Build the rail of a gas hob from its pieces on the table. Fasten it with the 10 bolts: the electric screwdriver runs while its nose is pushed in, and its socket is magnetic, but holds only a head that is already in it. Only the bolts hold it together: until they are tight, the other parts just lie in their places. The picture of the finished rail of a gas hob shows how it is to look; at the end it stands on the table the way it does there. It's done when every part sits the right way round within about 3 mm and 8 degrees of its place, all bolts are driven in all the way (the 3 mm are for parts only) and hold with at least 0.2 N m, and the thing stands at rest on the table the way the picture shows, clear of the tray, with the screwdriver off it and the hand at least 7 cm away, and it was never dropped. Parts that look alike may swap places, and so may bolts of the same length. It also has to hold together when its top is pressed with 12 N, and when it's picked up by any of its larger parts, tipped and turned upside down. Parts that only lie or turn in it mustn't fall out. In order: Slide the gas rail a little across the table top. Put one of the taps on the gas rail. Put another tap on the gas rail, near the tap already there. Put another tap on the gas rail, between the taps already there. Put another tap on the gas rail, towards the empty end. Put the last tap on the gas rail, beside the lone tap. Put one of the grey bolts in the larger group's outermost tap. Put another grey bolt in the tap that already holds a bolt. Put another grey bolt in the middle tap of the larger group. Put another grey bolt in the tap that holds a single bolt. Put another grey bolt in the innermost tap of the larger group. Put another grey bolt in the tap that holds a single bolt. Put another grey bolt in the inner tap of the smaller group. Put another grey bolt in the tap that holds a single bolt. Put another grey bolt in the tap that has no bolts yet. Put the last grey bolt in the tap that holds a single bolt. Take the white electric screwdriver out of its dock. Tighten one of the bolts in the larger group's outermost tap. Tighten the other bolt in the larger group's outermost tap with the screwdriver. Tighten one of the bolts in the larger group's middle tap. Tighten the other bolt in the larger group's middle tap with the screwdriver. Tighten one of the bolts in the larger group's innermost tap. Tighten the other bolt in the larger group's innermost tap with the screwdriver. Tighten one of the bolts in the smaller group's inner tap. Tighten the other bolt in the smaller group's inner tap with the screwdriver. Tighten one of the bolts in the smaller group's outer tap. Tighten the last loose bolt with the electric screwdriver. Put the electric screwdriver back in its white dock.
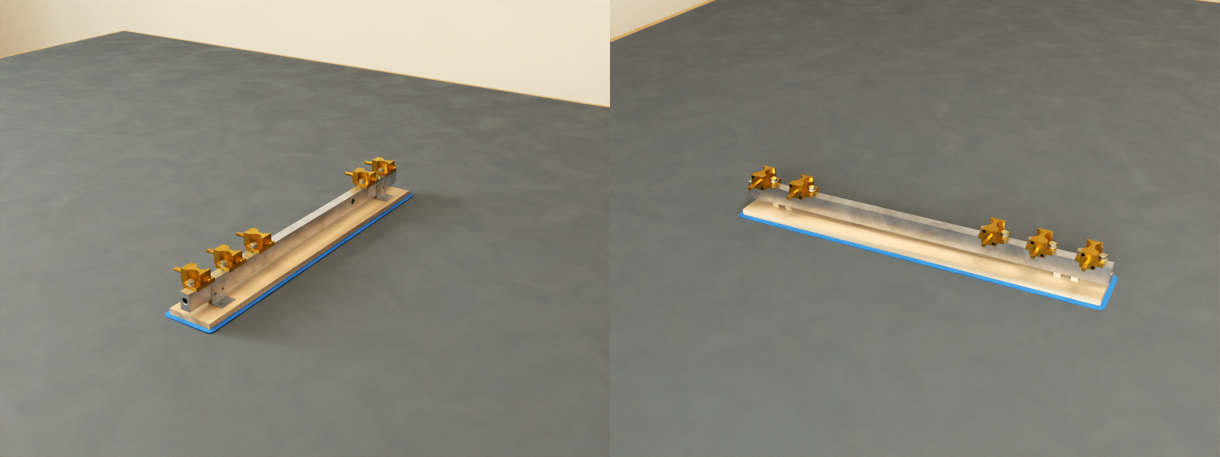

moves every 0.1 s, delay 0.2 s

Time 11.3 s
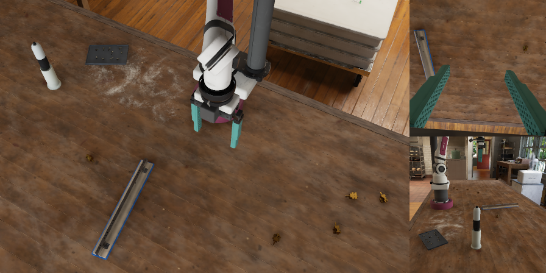C557 R504691375499600500587501451080

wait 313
R500500500500500500460
R497503500500504500460
R494507501500509500460
R488514499500517500469
R482521498500525501500
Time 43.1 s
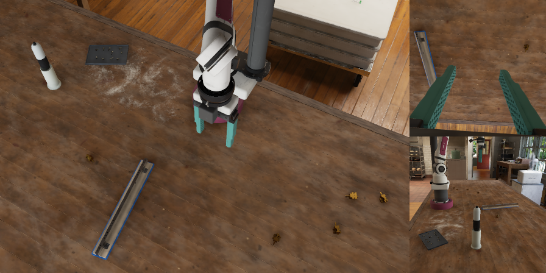C557 R502693375499600500584501446049

R476527498501533501500
R471530498500539501500
R467533498500541501500
R466533497500542501500
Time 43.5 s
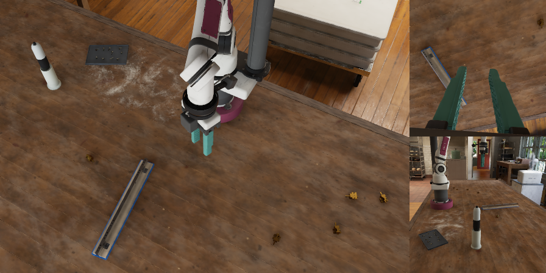C557 R492704375499600502549502413032

R466533497500542502500
R467534498499542502500
R469533498499543502500
R469531498499543501500
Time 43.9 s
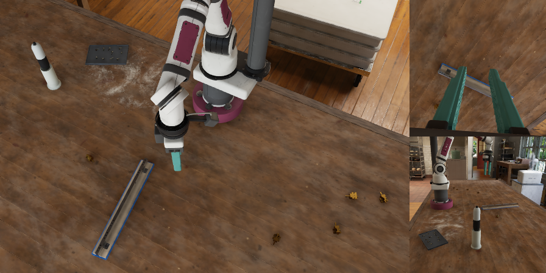C557 R478719373499600503488503401032

R469531497499543501500
R468531497499543502500
R466532497499543502500
R465533497499543501500
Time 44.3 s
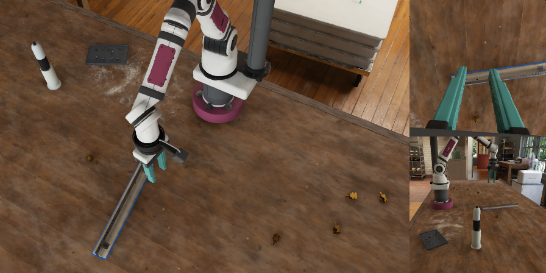C557 R464733372501600503430503429032

R466534497499543501500
R467533496499543502500
R469532497499541502500
R471532497499537501500
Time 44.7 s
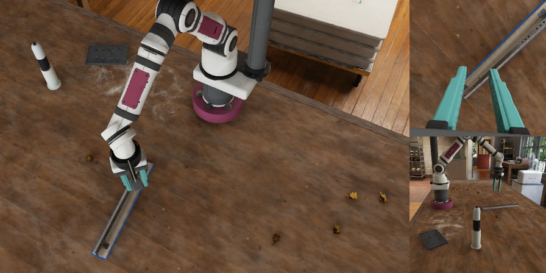C557 R450748371502600502401502487032

R477529497498529501500
R484524497499520502500
R491516498499511502500
R497509499499504501500
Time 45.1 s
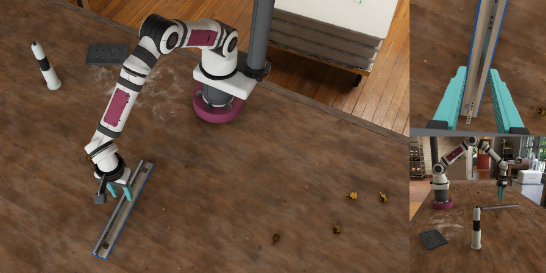C557 R440761370502600501405501531032

R499504500
hold
R500500499
hold
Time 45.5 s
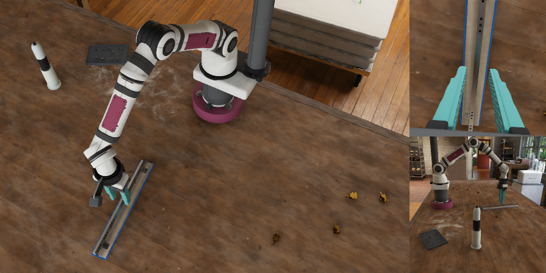C557 R439763370501600500406501535032

hold
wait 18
R501502500
R501505500
R500509501
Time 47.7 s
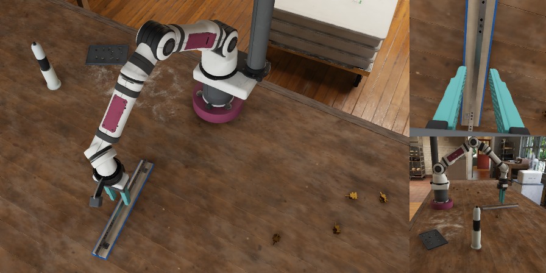C557 R439764370501600500406501535032

R500512501
R500512501500501500500
R501511501
R501507501
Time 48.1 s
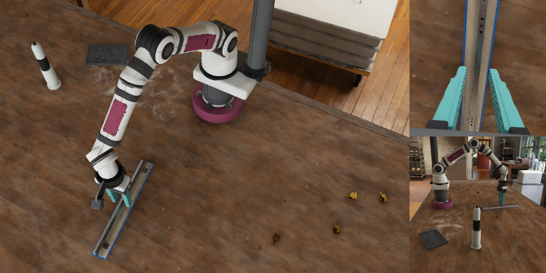C557 R439768370501600500406501535032

R500504500
hold
hold
R500500500500500500468
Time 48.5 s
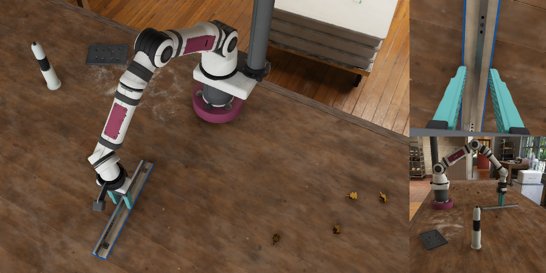C557 R439770370501600500407501536032

hold
hold
hold
hold
hold
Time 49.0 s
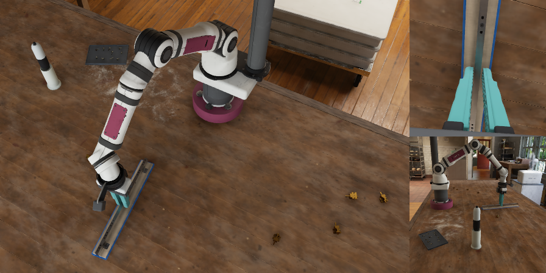C557 R440771370501600500407501536008

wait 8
R499499501
R499498500
R500496501
R500493501500499500500
R502492502500496500500
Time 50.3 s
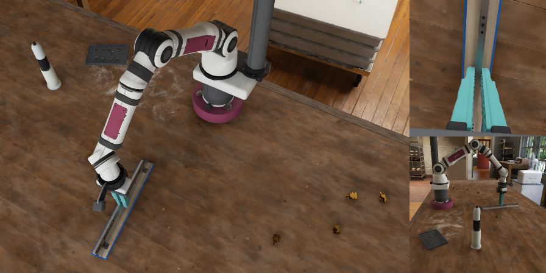C557 R440770370501600500406501535008

R505493503500492500500
R508496504500487500500
R511497506500482500500
R511499506500482500500
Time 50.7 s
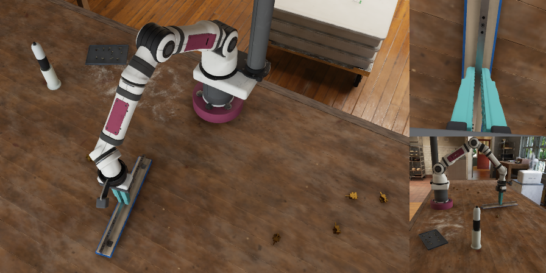C557 R442767371501600500403501524008

R509502505501486500500
R506505503501491500500
R503506501500496499500
R502506500
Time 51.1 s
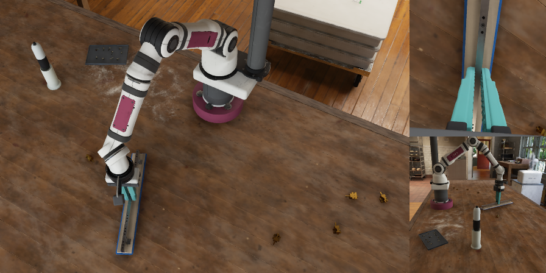C557 R446769374501600501400501501008

R501504499
R500503500
hold
R501500500
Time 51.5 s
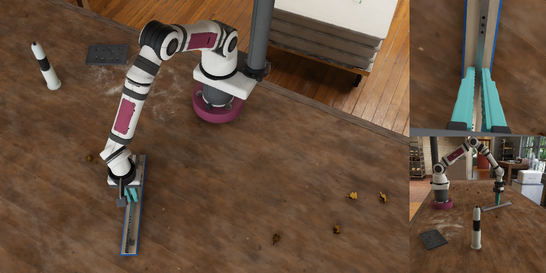C557 R446770373501600501400501501008

R501500500
hold
hold
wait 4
R500500500500500500518
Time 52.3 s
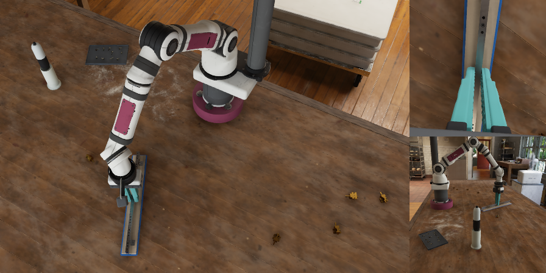C557 R446770374501600501400501501008

hold
hold
hold
hold
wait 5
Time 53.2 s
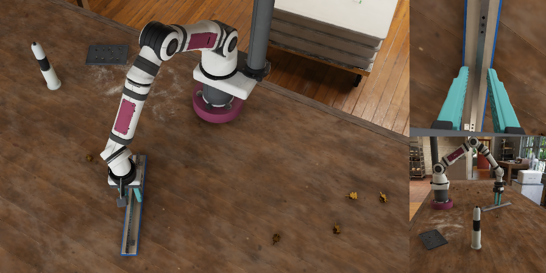C557 R446770374501600501400501501026

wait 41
R500499500
R500496500
R499492501
R498487502
R495485504502502500520
R489486510505505499500
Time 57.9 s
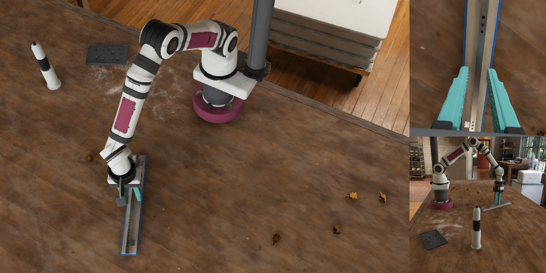C557 R446768374501600501400501501026

R481489517507508498500
R472495524510511497500
R466500529512515496500
R465502531513517497500
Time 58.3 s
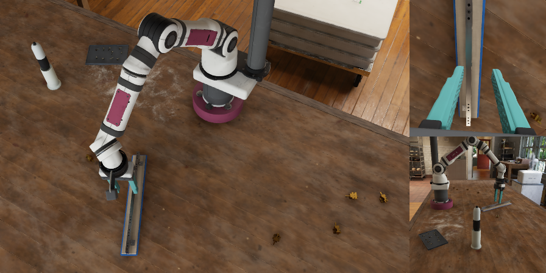C557 R440762379504600508401503510046

R464502531513518497500
R463502529512520497500
R463504528511521497500
R464505528510520498500
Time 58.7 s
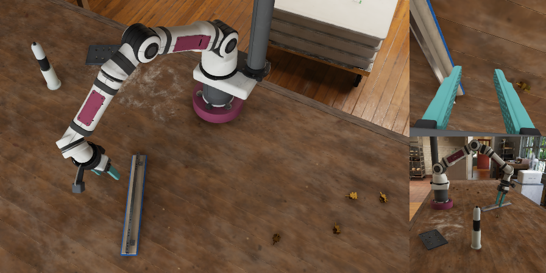C557 R424763393515596524407505537046

R469507525509518498500
R479509520507514499500
R488510514504509500500
R495509508502504500500
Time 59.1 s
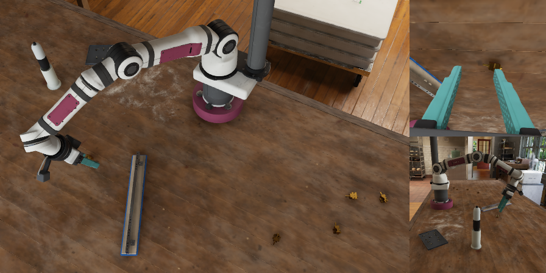C557 R410765404527591531422502562046

R499507503
hold
hold
hold
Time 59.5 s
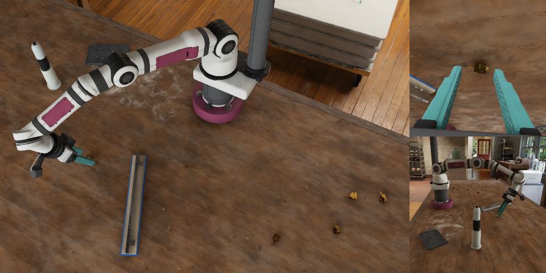C557 R408768407529590532426501567046

R500500500500501500500
hold
hold
hold
hold
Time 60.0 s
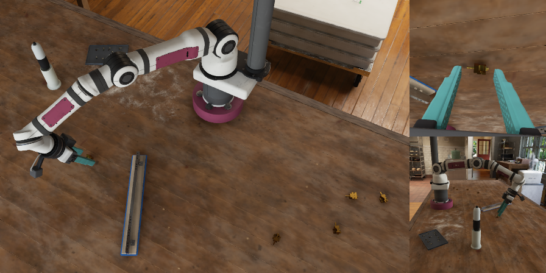C557 R408768407529590531426501567046

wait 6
R501501500
R501503501
R502506502
R502508502
R501508502
R501507502
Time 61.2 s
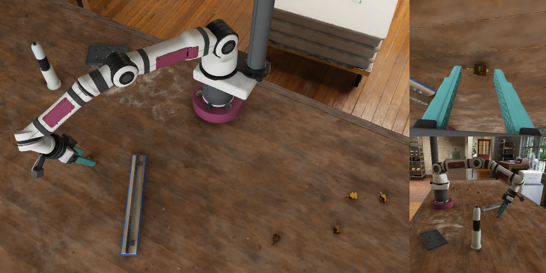C557 R409770407529590531426501567046

R501504501
R501502501
hold
R500500500
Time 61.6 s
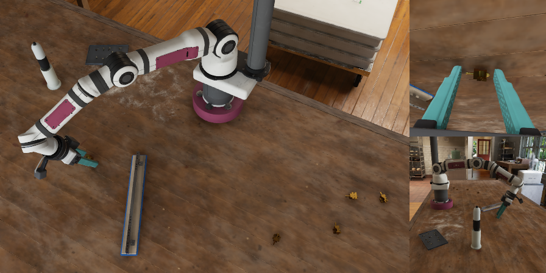C557 R409773408529590531426501568046

R500500499500500500460
R500500500500500500460
R500500500500500500460
R500500500500500500465
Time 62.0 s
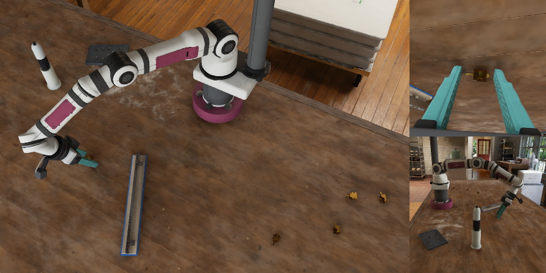C557 R409773408529590531426501567042

hold
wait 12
R500499500
R500496500
R501493500499499499500
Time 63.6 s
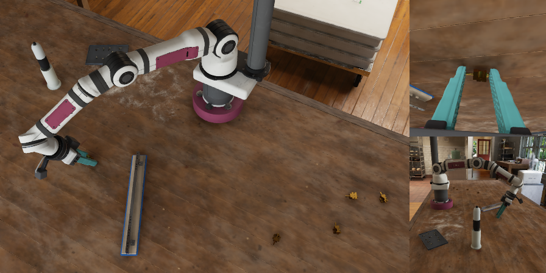C557 R409773408529590531426501567034

R502489501498497497500
R505487501495494493500
R510489500489489486500
R514491498482483480500
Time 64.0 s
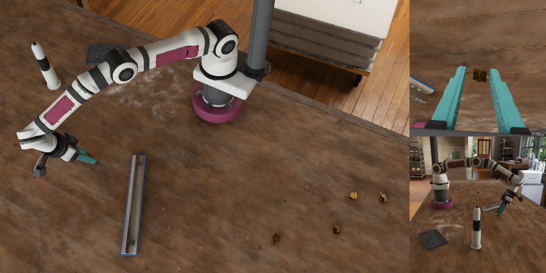C557 R410768408532590529423507564034

R516495496475479477500
R517499495469477476500
R516500493464478478500
R515500492460479482500
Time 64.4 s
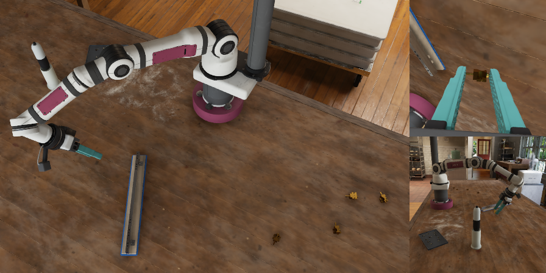C557 R417766407554583511418550528034

R514500492457481486500
R512500492455484490500
R510500491454486494500
R508500490453489499500
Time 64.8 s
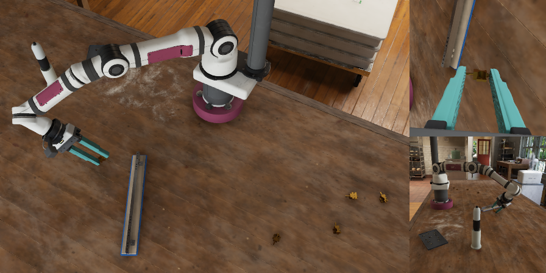C557 R423766403572566481432565466034

R505501491453492503500
R503503493457495506500
R502507496466497506500
R500509497477499505500
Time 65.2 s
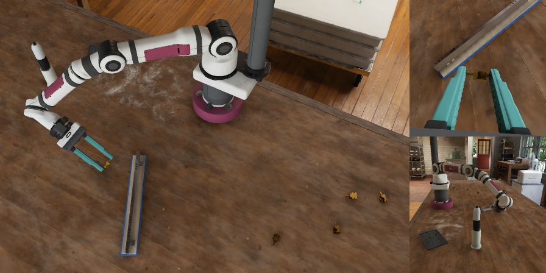C557 R425767399575543449438517423034

R499510498487500504500
R499509500495500502500
R500506500
R500504500
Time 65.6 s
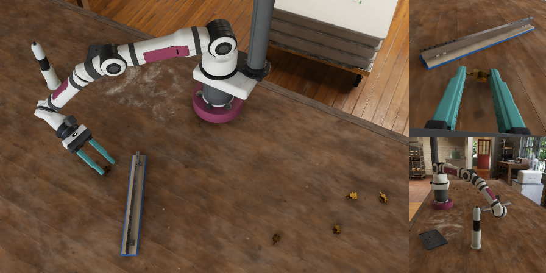C557 R425770399574537443438501421034

hold
hold
hold
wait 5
R500500500500500500514
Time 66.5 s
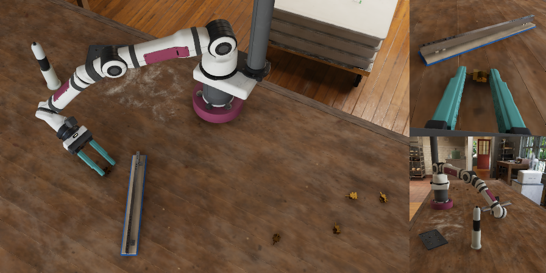C557 R425771399574537443438502421034

R500500500500500500512
hold
hold
hold
hold
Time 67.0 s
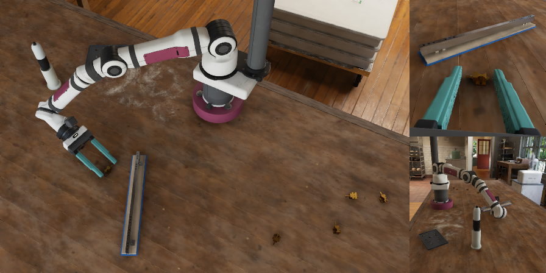C557 R425771399574537443438502421046

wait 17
R500498500
R500495501
R499491502500499502500
R498488502501496505500
R498487502502490511479
R499488501503483518500
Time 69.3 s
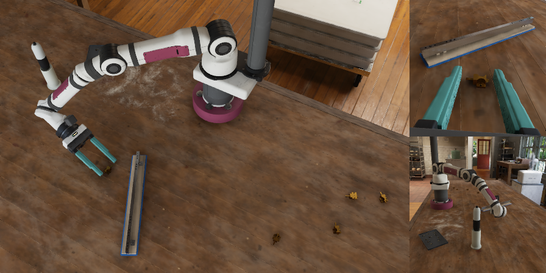C557 R425769399573539444439500421046

R499491501503477524500
R499495499502472529500
R499498499501468531500
R499499499501466531500
